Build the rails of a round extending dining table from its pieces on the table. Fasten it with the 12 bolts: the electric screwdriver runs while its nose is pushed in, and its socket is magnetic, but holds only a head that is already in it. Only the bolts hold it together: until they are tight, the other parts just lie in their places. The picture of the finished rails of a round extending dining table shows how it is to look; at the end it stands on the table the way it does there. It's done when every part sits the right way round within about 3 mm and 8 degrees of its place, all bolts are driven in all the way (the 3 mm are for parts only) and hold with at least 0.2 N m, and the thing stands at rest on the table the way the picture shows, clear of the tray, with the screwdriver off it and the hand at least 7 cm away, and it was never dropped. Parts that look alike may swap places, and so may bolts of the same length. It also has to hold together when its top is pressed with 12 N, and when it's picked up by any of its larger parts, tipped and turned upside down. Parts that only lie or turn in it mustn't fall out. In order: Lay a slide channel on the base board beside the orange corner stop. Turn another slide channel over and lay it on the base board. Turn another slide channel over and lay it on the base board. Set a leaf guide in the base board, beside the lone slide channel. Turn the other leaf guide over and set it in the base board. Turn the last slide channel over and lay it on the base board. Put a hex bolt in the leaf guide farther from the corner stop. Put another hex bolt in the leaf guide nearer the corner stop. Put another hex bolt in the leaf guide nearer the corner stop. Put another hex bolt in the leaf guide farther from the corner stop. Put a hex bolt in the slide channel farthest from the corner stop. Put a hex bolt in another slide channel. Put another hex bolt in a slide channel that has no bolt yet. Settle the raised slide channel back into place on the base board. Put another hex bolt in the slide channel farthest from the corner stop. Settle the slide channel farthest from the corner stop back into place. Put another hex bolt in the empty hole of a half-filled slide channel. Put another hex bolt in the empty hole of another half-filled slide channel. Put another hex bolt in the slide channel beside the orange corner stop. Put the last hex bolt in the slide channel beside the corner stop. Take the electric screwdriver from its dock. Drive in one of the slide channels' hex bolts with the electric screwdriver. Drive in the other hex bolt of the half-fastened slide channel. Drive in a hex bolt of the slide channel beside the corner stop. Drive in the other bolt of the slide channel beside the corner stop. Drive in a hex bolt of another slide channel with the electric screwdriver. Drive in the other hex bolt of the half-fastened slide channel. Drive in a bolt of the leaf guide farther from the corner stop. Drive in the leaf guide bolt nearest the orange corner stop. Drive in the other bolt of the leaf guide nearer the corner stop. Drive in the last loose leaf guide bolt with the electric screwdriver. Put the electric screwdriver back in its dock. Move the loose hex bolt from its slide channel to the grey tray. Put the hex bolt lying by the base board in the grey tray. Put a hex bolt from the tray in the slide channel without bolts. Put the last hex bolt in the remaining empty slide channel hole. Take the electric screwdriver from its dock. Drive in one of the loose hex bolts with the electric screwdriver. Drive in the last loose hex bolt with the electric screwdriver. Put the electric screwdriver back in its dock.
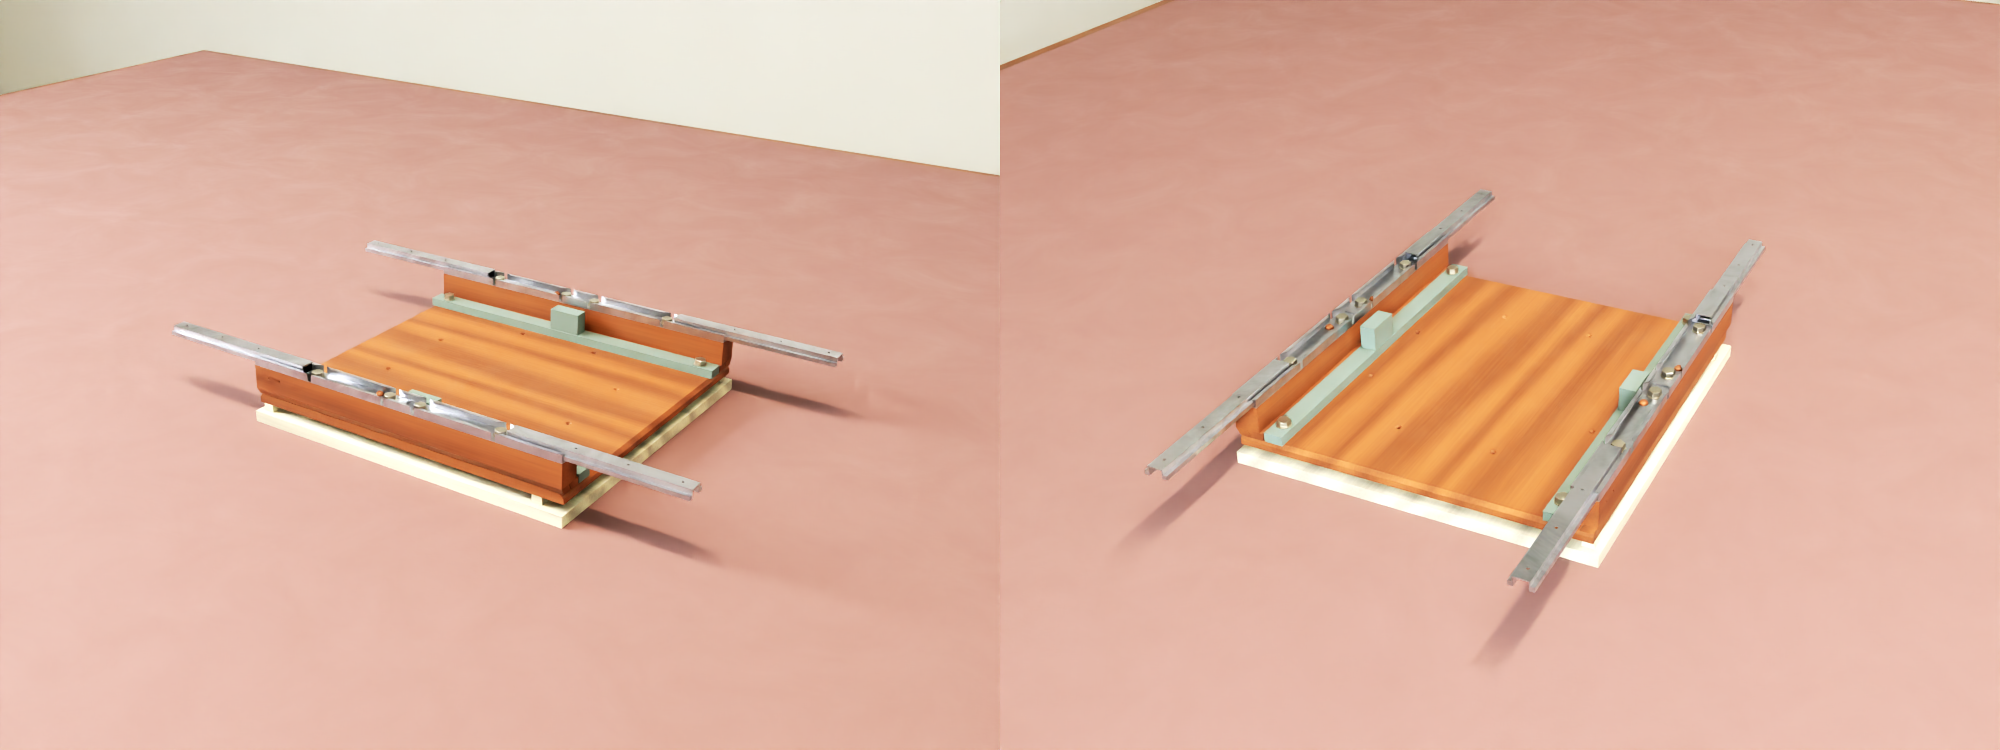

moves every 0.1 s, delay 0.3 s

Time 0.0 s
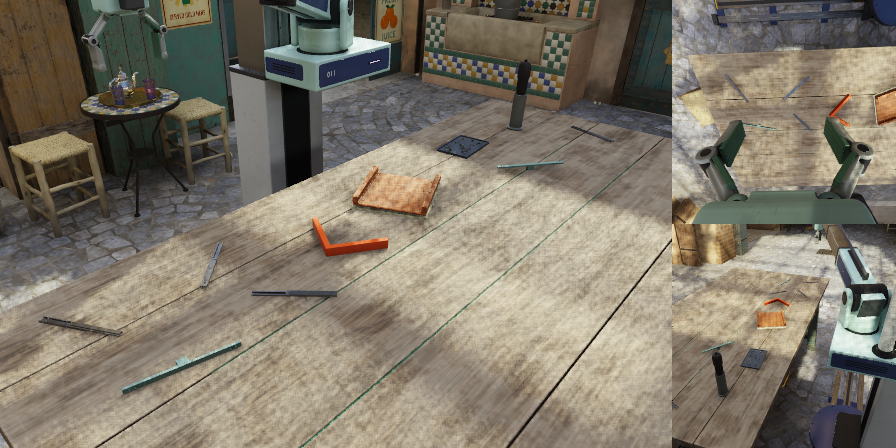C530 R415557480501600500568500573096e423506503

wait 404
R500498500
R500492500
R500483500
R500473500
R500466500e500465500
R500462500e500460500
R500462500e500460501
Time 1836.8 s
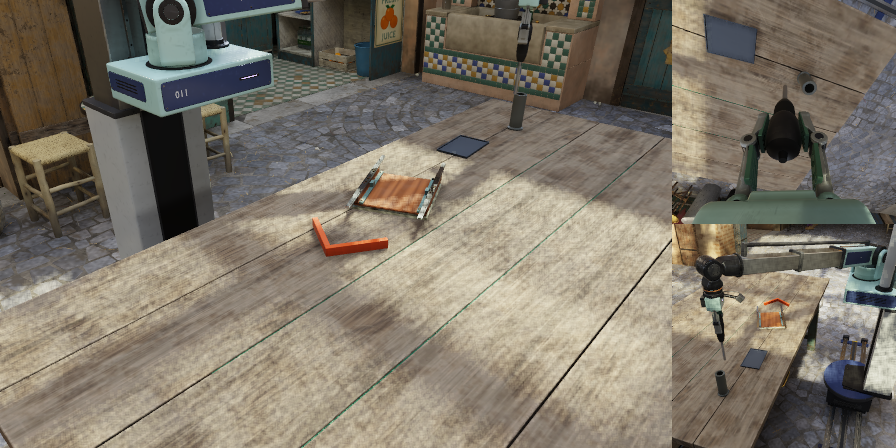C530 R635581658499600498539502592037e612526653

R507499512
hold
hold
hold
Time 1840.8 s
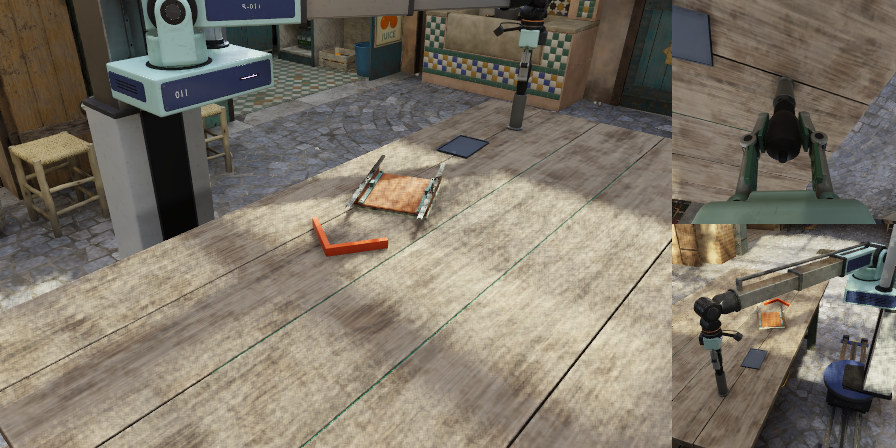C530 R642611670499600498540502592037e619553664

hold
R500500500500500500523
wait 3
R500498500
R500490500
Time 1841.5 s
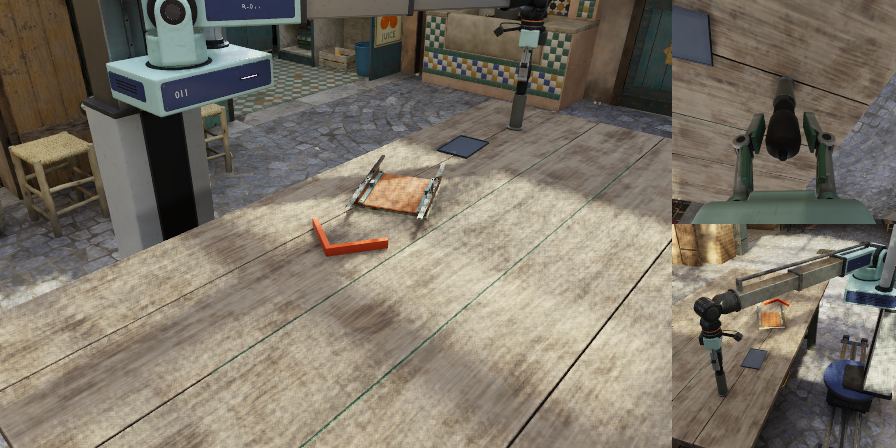C530 R642611670499600498540502592062e619553664

R499479500
R499465499
R499456499
R500452500
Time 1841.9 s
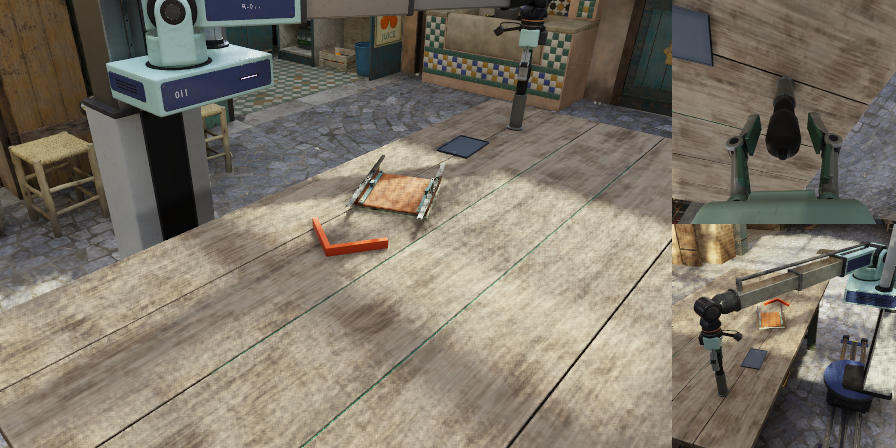C530 R642610670499600498540502592060e619553664

R500455500
R500462500
R500468500
R500476500
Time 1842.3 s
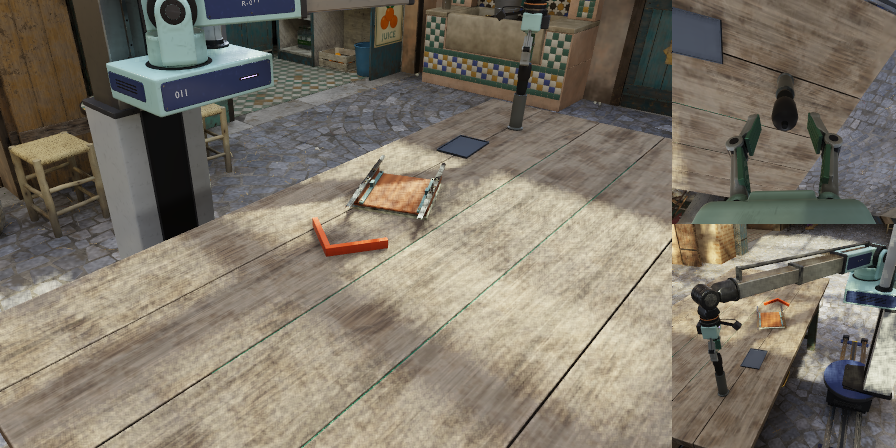C530 R642597670500600498540502592060e619541664

R500482500
hold
R500496500
hold
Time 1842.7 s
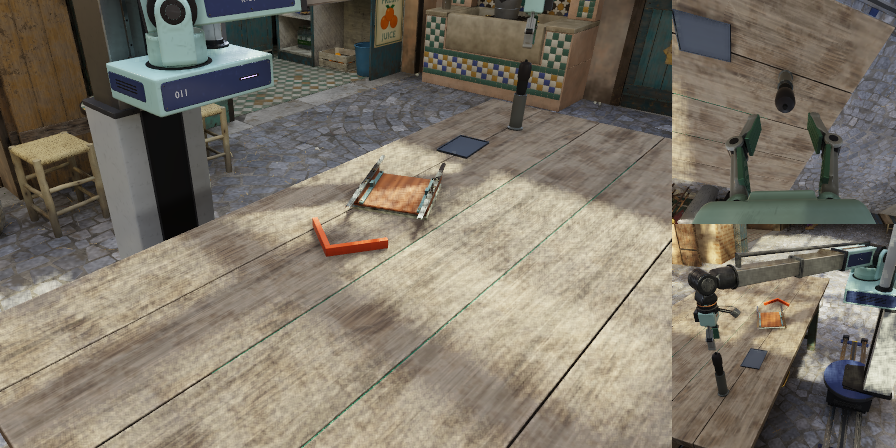C530 R642585670499600498540502592060e619530664

hold
hold
hold
hold
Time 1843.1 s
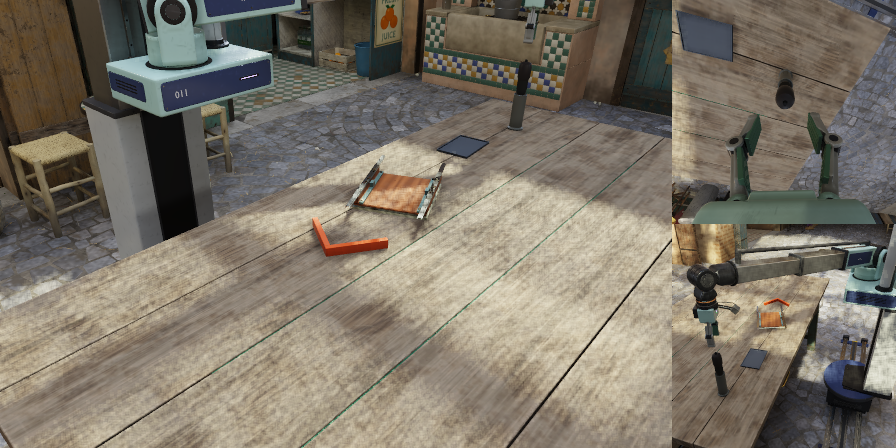C530 R642583670499600498540502592060e619529664

hold
hold
hold
hold
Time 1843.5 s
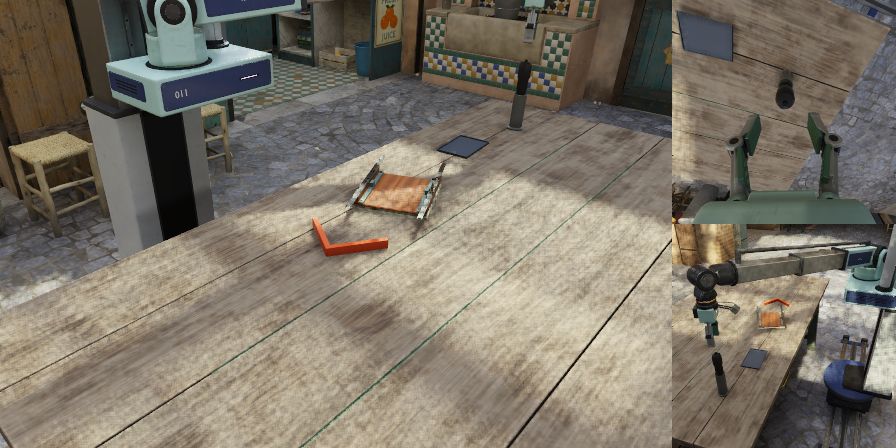C530 R642583670499600498540502592060e619529664

hold
hold
hold
hold
